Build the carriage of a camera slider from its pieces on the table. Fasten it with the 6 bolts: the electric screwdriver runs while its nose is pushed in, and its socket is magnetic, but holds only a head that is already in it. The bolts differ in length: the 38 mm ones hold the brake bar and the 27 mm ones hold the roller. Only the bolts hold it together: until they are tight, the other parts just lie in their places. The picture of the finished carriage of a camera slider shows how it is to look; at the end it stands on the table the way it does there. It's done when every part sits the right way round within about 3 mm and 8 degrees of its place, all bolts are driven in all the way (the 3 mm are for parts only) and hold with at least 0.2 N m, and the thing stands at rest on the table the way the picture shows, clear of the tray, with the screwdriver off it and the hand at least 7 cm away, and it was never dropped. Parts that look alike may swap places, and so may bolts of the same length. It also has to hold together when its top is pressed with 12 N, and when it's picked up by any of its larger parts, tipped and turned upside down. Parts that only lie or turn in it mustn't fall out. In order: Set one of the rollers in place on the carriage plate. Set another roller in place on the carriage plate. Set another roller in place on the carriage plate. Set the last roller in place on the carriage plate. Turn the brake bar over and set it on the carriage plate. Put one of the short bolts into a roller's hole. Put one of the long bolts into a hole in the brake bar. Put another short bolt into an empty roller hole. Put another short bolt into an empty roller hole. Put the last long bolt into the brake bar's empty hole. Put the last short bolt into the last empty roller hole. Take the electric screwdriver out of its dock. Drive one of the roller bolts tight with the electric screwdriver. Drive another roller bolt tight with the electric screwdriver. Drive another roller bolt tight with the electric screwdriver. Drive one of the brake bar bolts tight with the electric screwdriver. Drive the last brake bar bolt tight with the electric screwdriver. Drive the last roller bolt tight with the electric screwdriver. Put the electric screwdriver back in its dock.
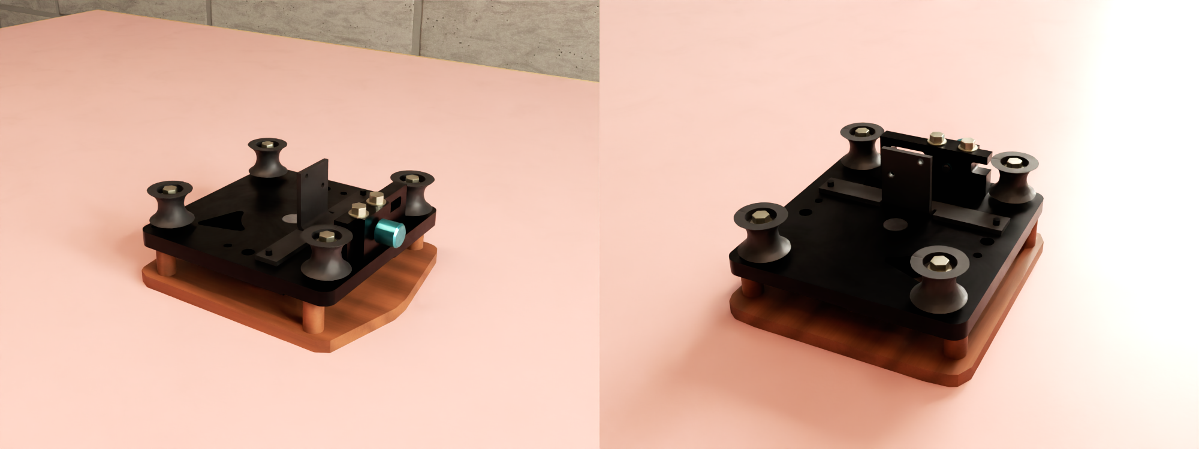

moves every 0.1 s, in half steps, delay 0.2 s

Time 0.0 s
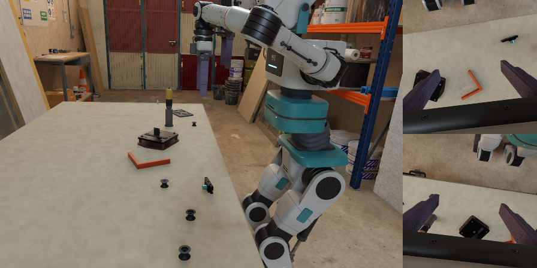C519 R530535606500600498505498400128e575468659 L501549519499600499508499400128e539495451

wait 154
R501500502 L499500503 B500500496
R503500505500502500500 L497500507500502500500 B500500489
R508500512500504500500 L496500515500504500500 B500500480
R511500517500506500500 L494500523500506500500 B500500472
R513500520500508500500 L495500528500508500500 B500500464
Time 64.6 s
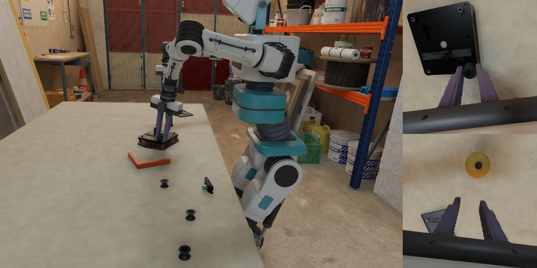C519 R465588661499600500401499486040e523526696 L458607555485599507589517458026e493504490

L496504501
L496504501
L496504501
L494502499
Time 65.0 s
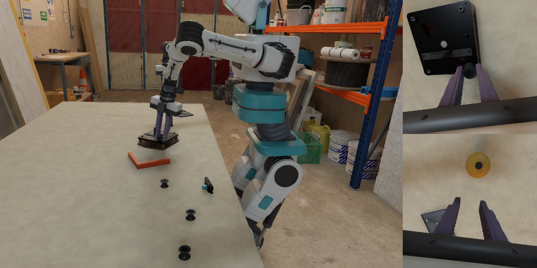C519 R465588661498600500401498486040e523526696 L458608555485599507589517458026e493504490

hold
L496500501
L497500502
L498502504
L498502504500500500500
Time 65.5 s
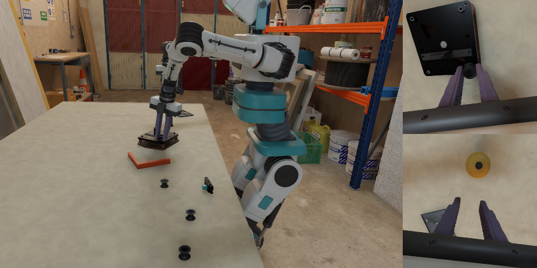C519 R465588661498600500401498486040e523526696 L458608555486599507589516457026e493505490

L497504502499500498500
L496504501498500494500
L496504501496500491500
R497502499 L497504499495500489500
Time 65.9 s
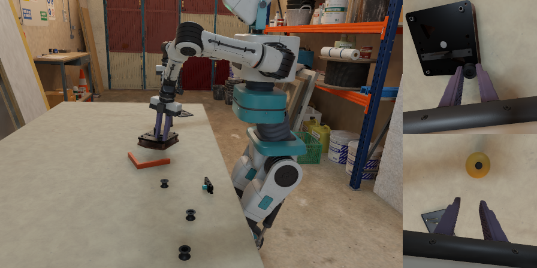C519 R465587661498600500401498486040e523526696 L458608555487599506589515457026e492505491

L497504499495500489500
L499504498495500489500
R500500500 L500504500493500490500
L500504500496500493500
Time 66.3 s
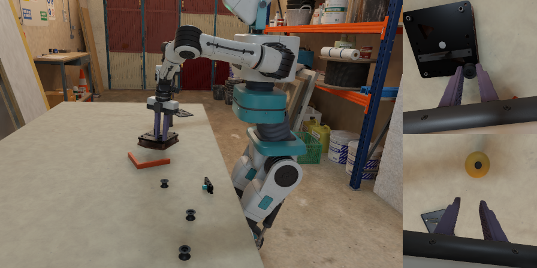C519 R465588661498600500401498486040e523526696 L458609555497600502590503457026e491508494

hold
hold
hold
hold
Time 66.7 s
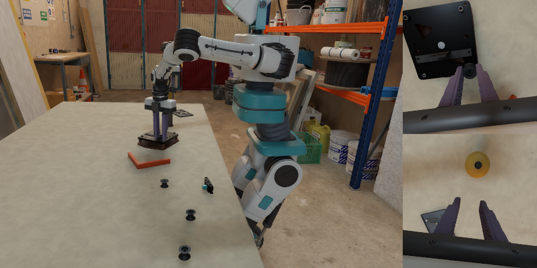C519 R465588661498600500401498486040e523526696 L457609555501600500590499457026e491509495

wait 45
L502504499
hold
hold
hold
hold
hold
hold
hold
hold
hold
hold
hold
hold
hold
hold
hold
hold
hold
hold
hold
hold
hold
L502504499500500500514
L502504499500500500512
L501502497
hold
L500500500
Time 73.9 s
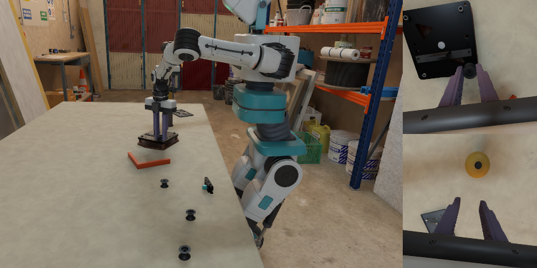C519 R465588661498600500401499486040e523526696 L457609555501600500590499457030e491509495

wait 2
L501498502
L501492502
L500484500
L499476498
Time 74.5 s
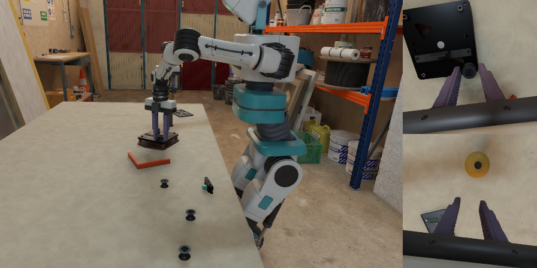C519 R465588661499600500401499486040e523526696 L458609555501600500590499457038e491509495

L499468496
L499462488500502500512
L502464474
L505474458500504500500e514474464
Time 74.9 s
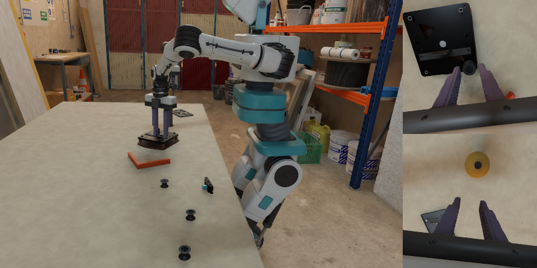C519 R465588661499600500401499486040e523526696 L457603554501600500590499457038e492505493

L505488439500506500500
L506500423500506500500
L509508410499508498500
L512512400499508498500
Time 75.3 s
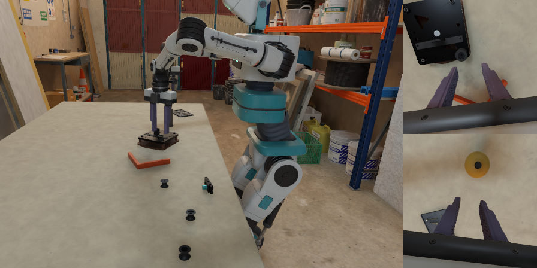C519 R465588661498600500401498486040e523526696 L458598545500600500589500454050e495501485

L514512396499508498500
L514512396498508501500e546502428
L516516398498508501500e549516426
L517516400499508498500
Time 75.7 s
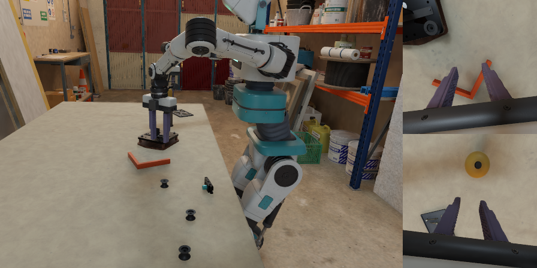C519 R465588661499600500401499486040e523526696 L461601521501600500585499448050e505502464

L512512400499508498500e556526436
L510510404497508499500e558534439
L508510405497508499500
L508514405500508500500
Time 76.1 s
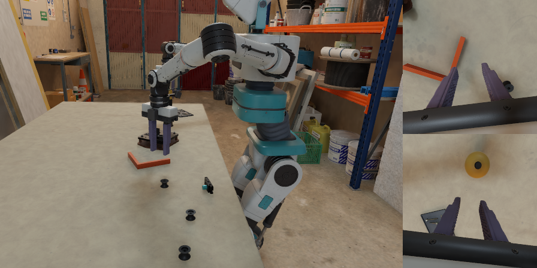C519 R465588661499600500401499486040e523526696 L464604499500600500582499442050e518509448

L512516410500508500500
L512516417497508499500e549526469
Re501502502 L509512431497506499500
L506508448
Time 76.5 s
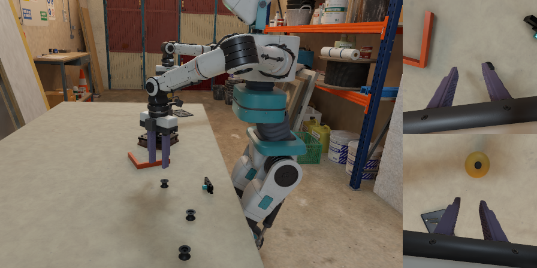C519 R465588661499600500401499486040e523526696 L465606481500600500578500438050e527512441

L503504469500502500500
L504504485
hold
hold
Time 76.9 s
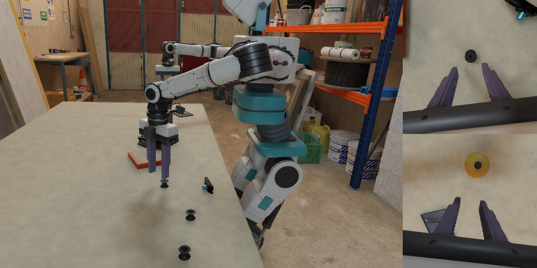C519 R465587661498600500401498486040e523526696 L467608469501600499576499435050e533516437

hold
hold
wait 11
L504504502
L507508507
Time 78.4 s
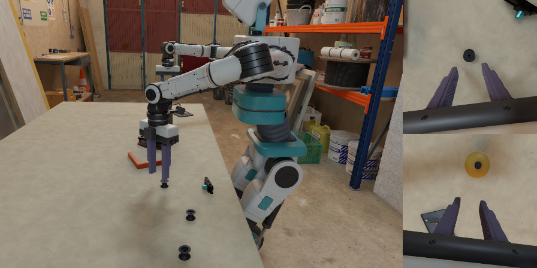C519 R465588661499600500401499486040e523526696 L467608468501600499576499435050e534516437

L511518512
L513526515
L513532515
L509534513e496522501
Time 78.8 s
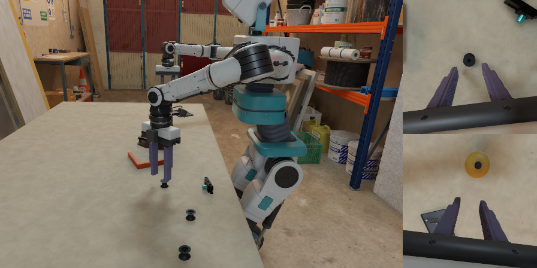C519 R465588661499600500401499486040e523526696 L469611470501600499576499435050e534516437

L504528509
L501522502
L500514500498500501500
L500508500
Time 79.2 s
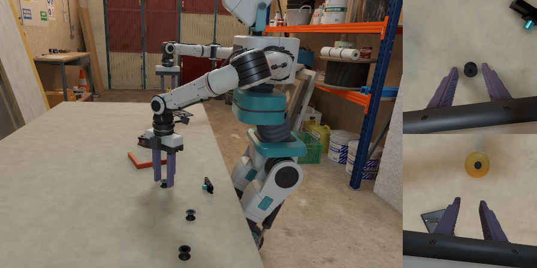C519 R465588661499600500401499486040e523527696 L471618473501600499576499435050e532520437

hold
hold
L500500500500500500460
L500500500500500500460
L500500500500500500460
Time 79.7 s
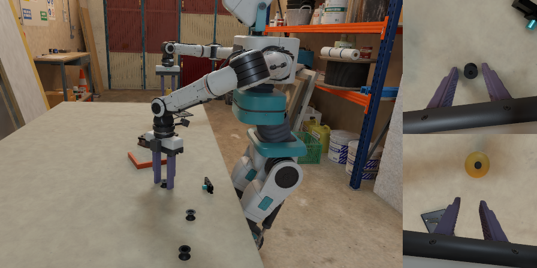C519 R465588661498600500401499486040e523526696 L470619473500600498576498435050e532521438

L500500500500500500462
hold
hold
hold
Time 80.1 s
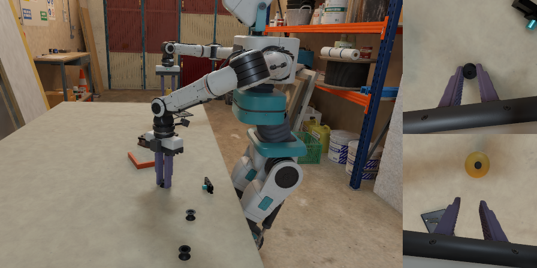C519 R465588661499600500401499486040e523526696 L470620473500600498576498435027e532521438

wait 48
R500500500500500500504
R502496499498500501500 L502496499
R501490497497498499500 L502494499
R501476494494496499500 L500486500502500499500
R502458489492494498500 L501478502503498501500
R502440484487490499500 L501466509507494500500
R502426477483486500500 L501456519513490501500
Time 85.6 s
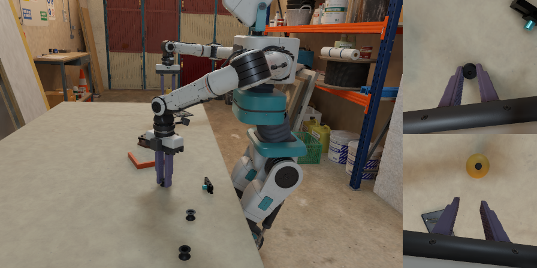C519 R465585660499600498401498484044e524526697 L471618473501600499576499435027e532520437

R505422468480484499500 L501454531523484502500
R510422457479482497500 L505456543533478502500
R514430442478482500500 L504456553540472499500
R517442426478484500500 L503454561547468498500
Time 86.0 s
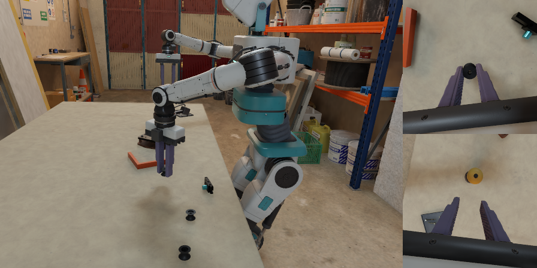C519 R466568655500599483404496473044e522523696 L471608477499599512582508444027e540519434

R520450414478484500500e483488490 L502454564552468494500
R521456406477482501500 L501456567552468491500
R521460402477484501500 L501454567553470489500
R517464400478484503500 L502450564552472487500
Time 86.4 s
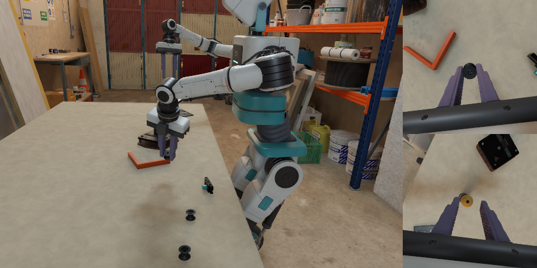C519 R469556641502595469407490463044e519521694 L472599487495591542592520467027e546521432

R518464398476484504500 L504448563552474484500
R521462399476484504500 L506446563554476480500
R522460401475484505500e475496481 L504444560556480479500
R518460398476486507500 L504444555555482478500
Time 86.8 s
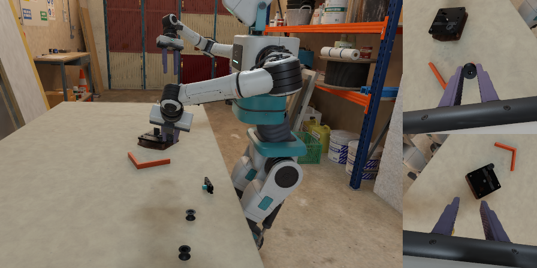C519 R472548619505589454413481454044e513521691 L474590501491569572599516496027e551523431

R518460398476486507500 L503444558554484476500
R521460399476486507500 L503444561555488475500
R521462399476488507500 L503444558554492473500
R519460400474488508500 L505444557554494473500
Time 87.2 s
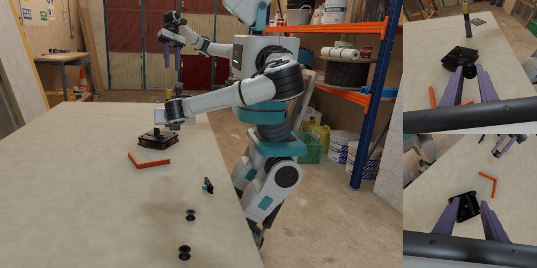C519 R477539594507578438421467448044e505520683 L476578516489531594599493514027e551527431

R519464403475486510500e470502467 L505444554554498473500e466522511
R518470408475488510500 L503444551556500472500
R514492421475490510500 L502444547553504474500
R513518433475490510500 L504446545549506476500
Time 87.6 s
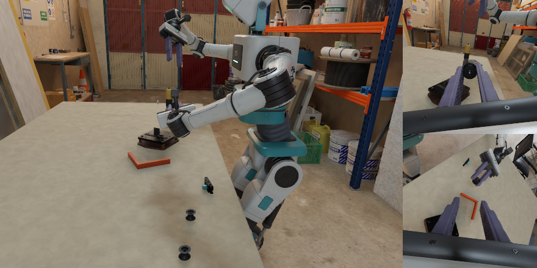C519 R480532572510566426429452448044e497521675 L477567529489493599594467508027e544532433

R511540449476490511500 L502452539542506479500
R509560463476492511500 L500464529532506483500e466524518
R507566471480494509500e516558509 L500478517522506490500
R504562473486494507500 L501488509511504495500
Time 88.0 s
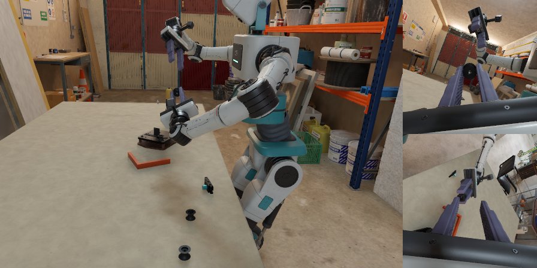C519 R482539558511553416438438453044e497533674 L479557540489462592586450490027e536539438

R504548473492496506500 L502496503506502498500
R504534478495498503500 L501500502
R502520484 L500500500500500500500
R502510492
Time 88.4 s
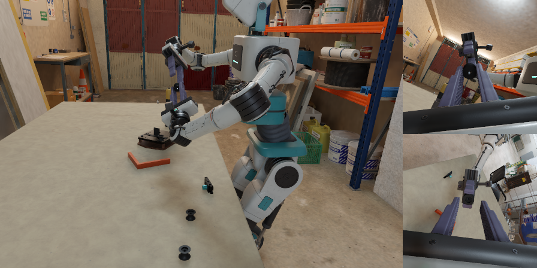C519 R483551552512545411443430457044e498541673 L479555542490454588584448483027e534541439

R501504494
hold
hold
hold
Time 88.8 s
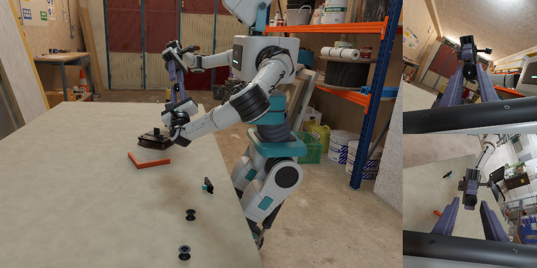C519 R483554550512544411443430457044e498541672 L479555542489454588584448483027e534541439

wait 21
R499500498
R501500494
R503502491502498499500
R503504486502496499500
R500508483
